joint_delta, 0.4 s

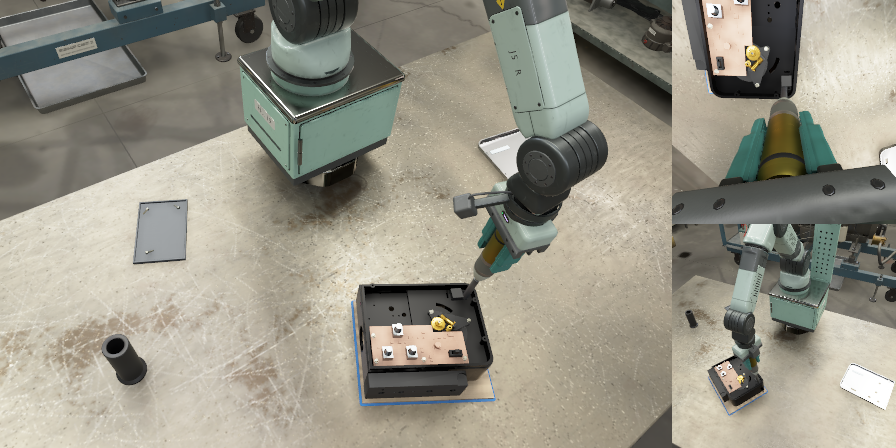R joints -1 37 1 101 3 46 -73, 482 -10 216, -6 5 -100, -95 31 7, 34. Camera 662 -489 829, -46 40 -80, 57 82 8

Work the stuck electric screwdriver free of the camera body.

R504524502477502526497490
